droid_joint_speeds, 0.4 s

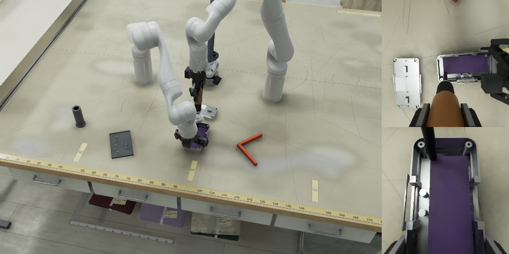R joints 26 60 -13 66 -4 71 -40, 469 15 31, -37 5 -93, 13 99 1, 79. L joints 57 22 14 98 -6 61 -120, 356 14 217, 1 0 -100, 98 -19 1, 36. Camera 1592 259 1328, -68 -15 -72, -21 98 -1

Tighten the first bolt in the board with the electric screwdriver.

[0.00, 0.00, 0.00, 0.00, 0.00, 0.00, 0.00, 0.18, 0.00, 0.01, 0.00, 0.00, 0.00, 0.00, 0.00, 0.99]
